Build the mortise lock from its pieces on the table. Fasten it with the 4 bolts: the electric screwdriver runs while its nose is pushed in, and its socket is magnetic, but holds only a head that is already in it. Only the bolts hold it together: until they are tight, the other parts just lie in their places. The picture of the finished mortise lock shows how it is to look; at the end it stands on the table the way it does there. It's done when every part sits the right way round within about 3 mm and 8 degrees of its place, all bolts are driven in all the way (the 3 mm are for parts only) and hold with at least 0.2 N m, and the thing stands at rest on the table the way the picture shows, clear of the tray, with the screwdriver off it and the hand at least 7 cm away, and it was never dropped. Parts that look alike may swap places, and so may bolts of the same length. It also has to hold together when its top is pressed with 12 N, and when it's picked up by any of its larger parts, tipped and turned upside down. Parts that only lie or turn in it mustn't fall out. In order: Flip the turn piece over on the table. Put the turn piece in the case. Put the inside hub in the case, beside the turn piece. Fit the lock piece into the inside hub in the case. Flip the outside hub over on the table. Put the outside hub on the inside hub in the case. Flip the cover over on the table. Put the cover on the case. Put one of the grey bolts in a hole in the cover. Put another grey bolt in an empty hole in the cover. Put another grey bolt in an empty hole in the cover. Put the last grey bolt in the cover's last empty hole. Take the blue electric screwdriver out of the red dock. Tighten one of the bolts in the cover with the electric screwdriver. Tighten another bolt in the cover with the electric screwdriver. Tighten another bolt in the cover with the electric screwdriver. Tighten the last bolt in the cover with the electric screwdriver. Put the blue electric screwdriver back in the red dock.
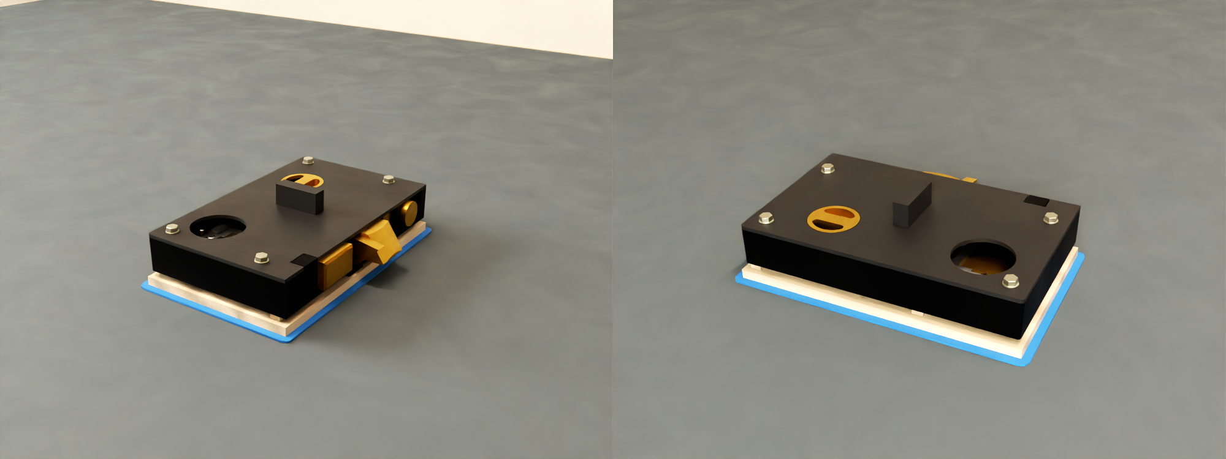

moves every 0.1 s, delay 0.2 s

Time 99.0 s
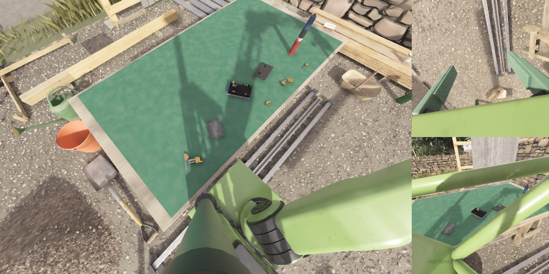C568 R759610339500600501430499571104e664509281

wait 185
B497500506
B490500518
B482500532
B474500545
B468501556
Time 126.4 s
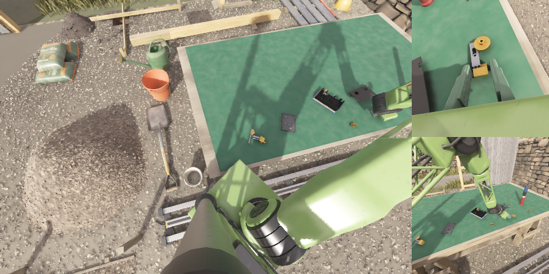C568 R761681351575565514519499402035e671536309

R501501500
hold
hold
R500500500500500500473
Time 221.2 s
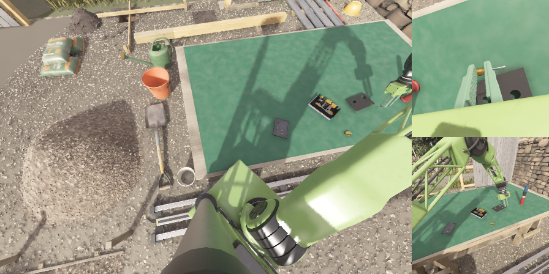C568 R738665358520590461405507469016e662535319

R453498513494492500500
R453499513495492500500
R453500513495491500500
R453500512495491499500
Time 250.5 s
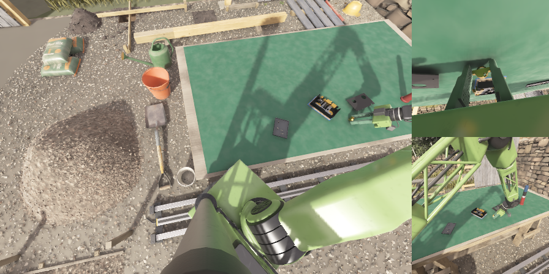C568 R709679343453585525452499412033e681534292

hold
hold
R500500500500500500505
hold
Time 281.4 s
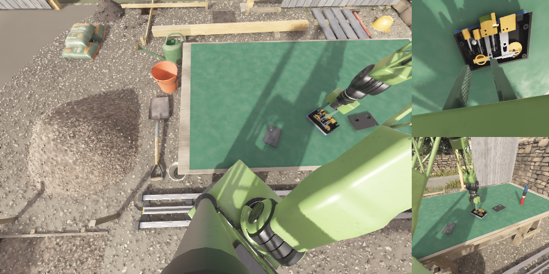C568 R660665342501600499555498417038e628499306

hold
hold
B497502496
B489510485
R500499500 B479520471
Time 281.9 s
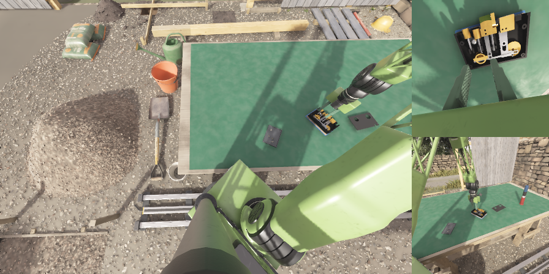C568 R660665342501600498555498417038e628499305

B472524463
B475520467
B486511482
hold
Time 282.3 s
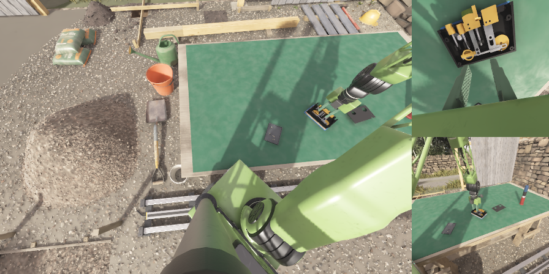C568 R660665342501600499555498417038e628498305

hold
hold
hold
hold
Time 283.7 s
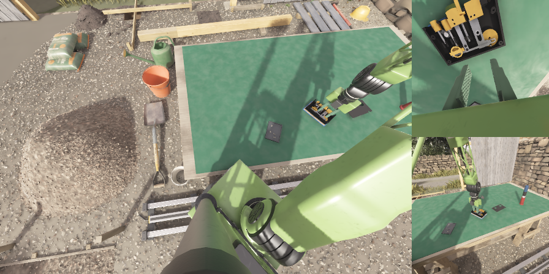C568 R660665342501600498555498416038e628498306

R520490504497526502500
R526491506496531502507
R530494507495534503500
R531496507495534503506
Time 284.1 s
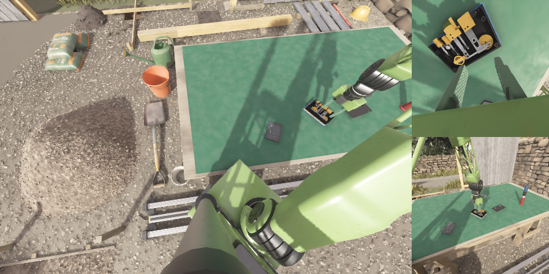C568 R666661344497600495526496404057e632499304

R532496507494533502500
R531496507494533502506
R532498508494534502500
R533498508493534501507
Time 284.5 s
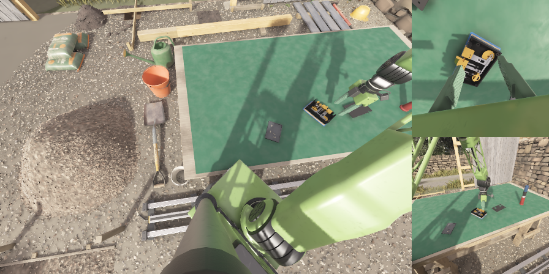C568 R680659349488599490469487406070e641505305

R533499509492533501500
R533499509492533501505
R533499508491533502500
R533499508491532501507
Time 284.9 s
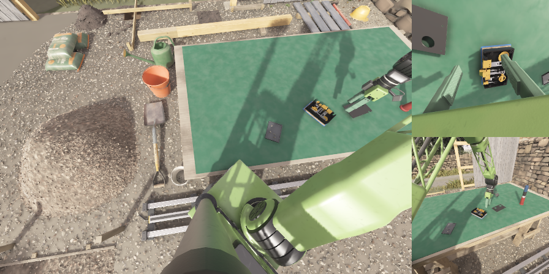C568 R693658354481597487431477431082e651514307

R534501507491532501500
R533501508490533501506
R535503508489533501500
R534504508488532500507
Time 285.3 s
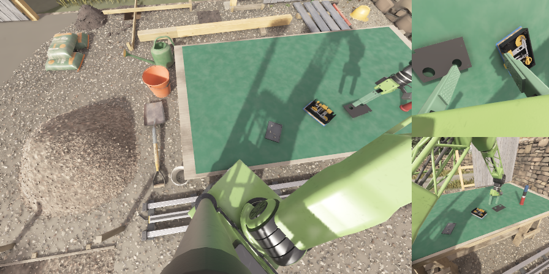C568 R709657359472595485408469477094e662526309

R534504509488531500500
R533504510488531500500
R533505508487532500500
R532506508486531500500
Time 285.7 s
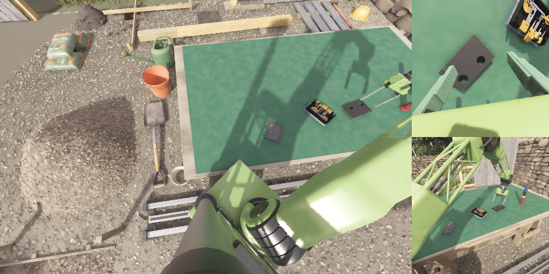C568 R727659364462591484412470536102e674541311

R531509508486531500500
R529510508485530500500
R527510507484529500500
R522511507485526501500
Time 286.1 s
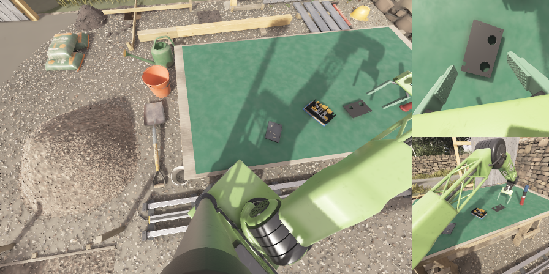C568 R740662367455588484435481574102e685560313

R514509503489519501500
R507507501493512500500
R502502501497505500500
hold
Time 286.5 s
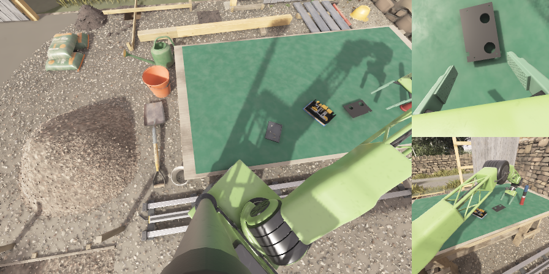C568 R749667369449584483465497594102e691576314

R500500500500500500500
hold
hold
hold
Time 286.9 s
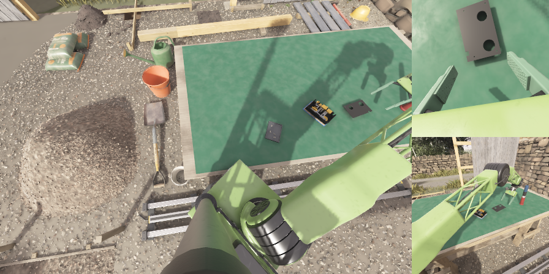C568 R750667369449584483467499595102e692577314

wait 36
B504497504
B513490517
B524483530
B529479536
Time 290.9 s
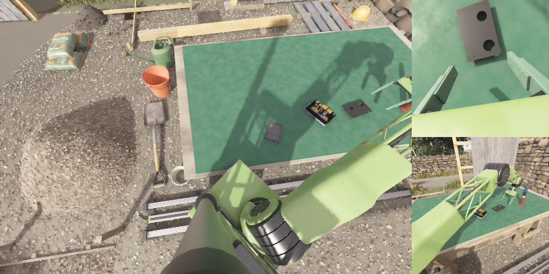C568 R750667369449584483467499595102e692577316

R500501500 B524480530
B512489516
hold
hold
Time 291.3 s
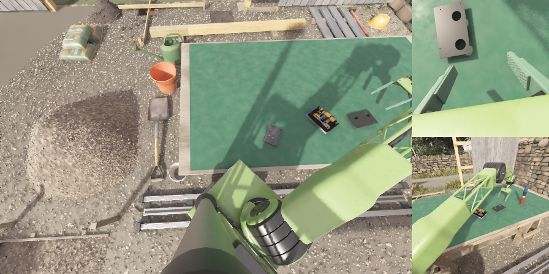C568 R749668369449584483467499594102e691577315

hold
hold
hold
hold
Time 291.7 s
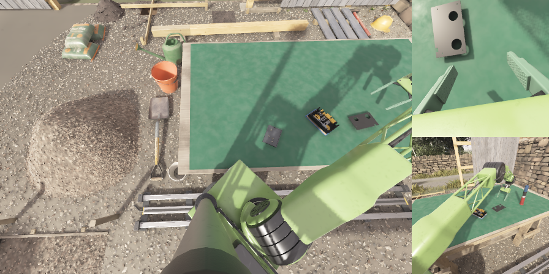C568 R750667369449584483467499594102e692577314

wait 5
R502497494500501501500
R504493487500502502500
R506495475499503504500
R506503466498504506500
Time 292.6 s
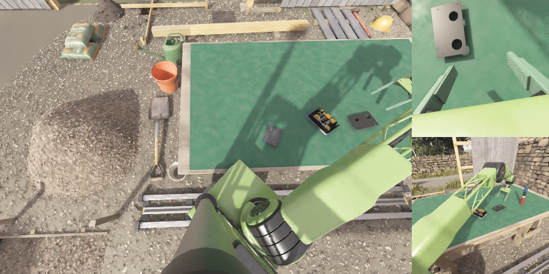C568 R750666367448584484468499595102e693575312

R505510464498505507500
R501512469498504507500
R498511479498502506500
R497508489499501504500
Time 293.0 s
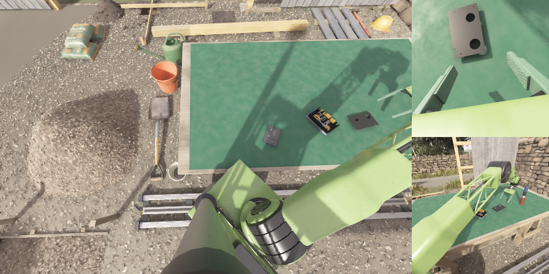C568 R752668353440578485475498597102e698576304

R497503495
hold
hold
hold
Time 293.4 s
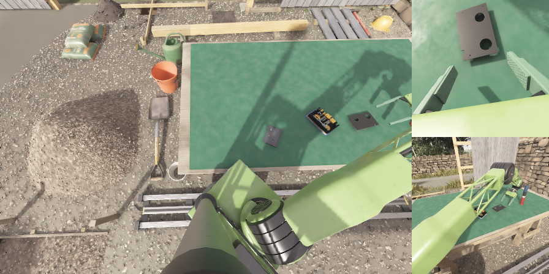C568 R751671348436575485476498597102e699577302

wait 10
R500500500500500501500
hold
hold
R500500500
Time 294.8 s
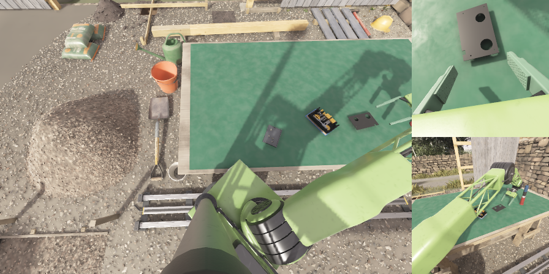C568 R751671348435574485476498597102e700577302

hold
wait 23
R499501500500500500497
R494507499
R488514498499500500495
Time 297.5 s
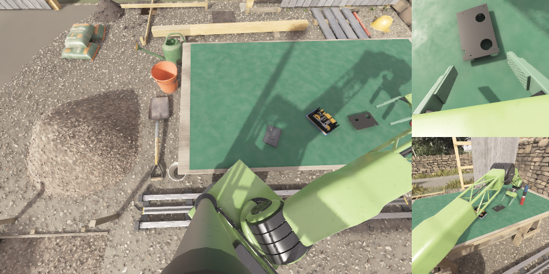C568 R751671348435575485476498597102e700577302

R486515498
R488512498
R493506498
hold
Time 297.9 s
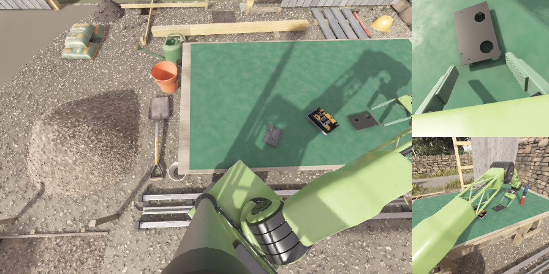C568 R746677347435574484476499597096e698575303

hold
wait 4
R499501500
R496503500
R496504499501500500500
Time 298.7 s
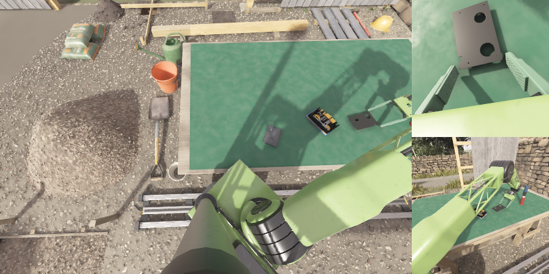C568 R745678347435574485476499597096e698574303

hold
R499501499500500500490
R498501500
R499501501500500500460
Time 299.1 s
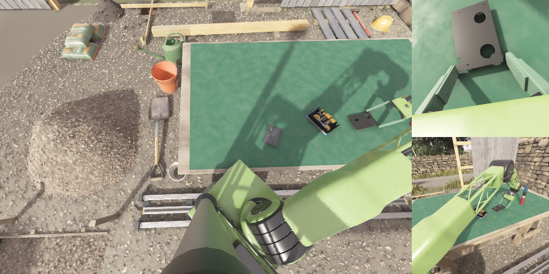C568 R744679346435574485476498597096e698574303

R499500501500500500460
R500500500500500500490
R500500500500500500490
R500500500500500500490
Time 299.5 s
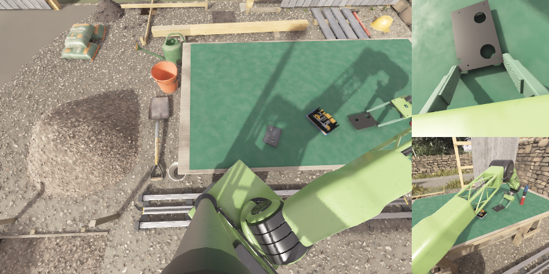C568 R744679347435574485476499597085e698573303

hold
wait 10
R500498500501500497500
R499494500503500490500
R498488499504500484500
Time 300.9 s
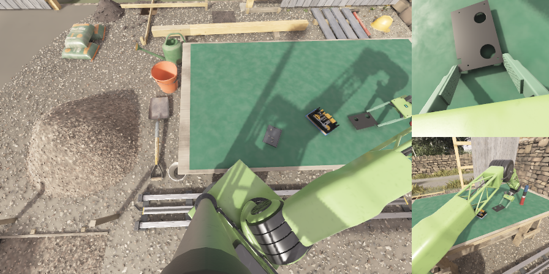C568 R744679347435575485476499597085e697572303

R497481499505500480500
R496478499505500479500
R493474498505500479500
R492475497505500479500
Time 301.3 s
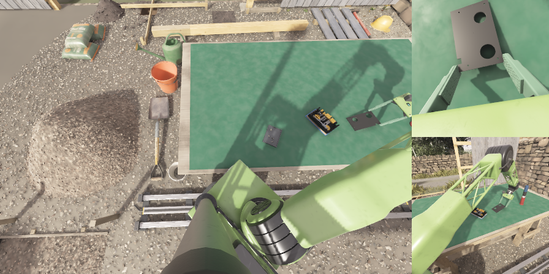C568 R743673346457590490475498597085e686547300

R489474497505500478500
R485474497505500476500
R482475497506500476500
R481477496506500476500
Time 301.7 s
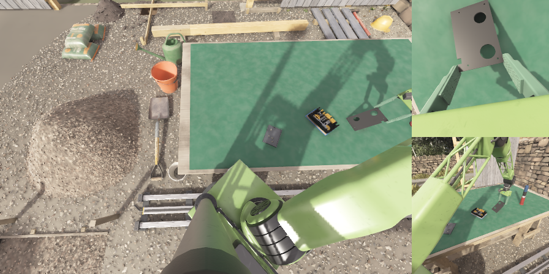C568 R738660345494600500475499597085e668521295

R482479495504501478500
R488480495501503483500
R497482496499506488500
R501483495498507489500
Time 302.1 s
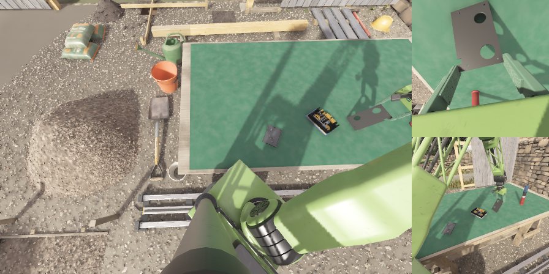C568 R731651343525597506476500597085e651504291

R504486495496508489500
R509491495495510490500
R514494495494511490500
R515494494494512489500
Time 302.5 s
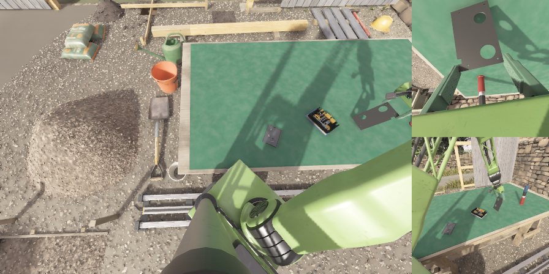C568 R732644341541591499487507599085e646501292

R514493495494512489500
R515495494495511487500
R516498495497510484500
R516500496498509482500
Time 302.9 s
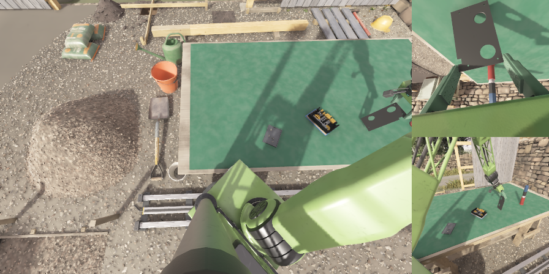C568 R739641338556581482509516598085e646504298

R516499496498509481500
R515501496500508481500
R513506499502505480500
R510509500504502478500
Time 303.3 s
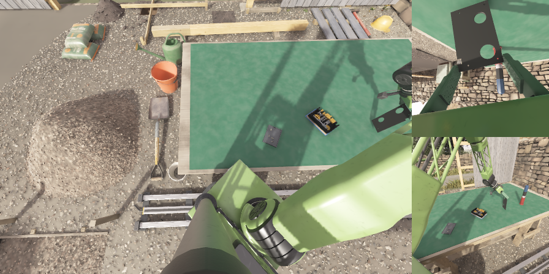C568 R745641336571565473524513596085e648510305

R503509503504501482500
R491508504502501491500
R482507506
R477508506500500500500
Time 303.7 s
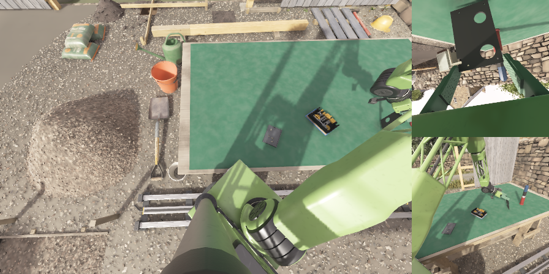C568 R747644337585545474529500596085e650518312

R477508506500500502500
R477510506501500505500
R477511506502500506500
R478512506502501507500
